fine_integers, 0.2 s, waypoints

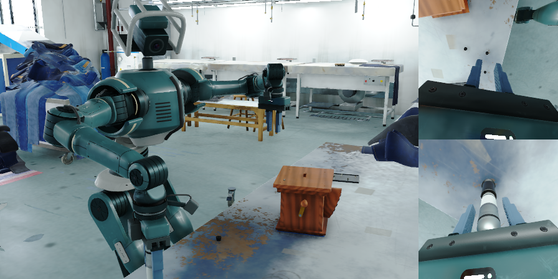R 447 -584 148, 0 0 -100, 76 -64 0, 56. L 399 260 272, 0 0 -100, -98 17 0, 25. Base. Camera 946 -1248 623, -46 85 -24, 88 47 -2
44719,-58412,14763,28471,13237,46,5556,39867,26009,27190,-20175,24059,-18,2548,0,0,0

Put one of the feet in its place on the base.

44763,-58327,19449,28427,13353,20,5556,39859,26055,27200,-20353,23964,22,2548,-4,32,-2
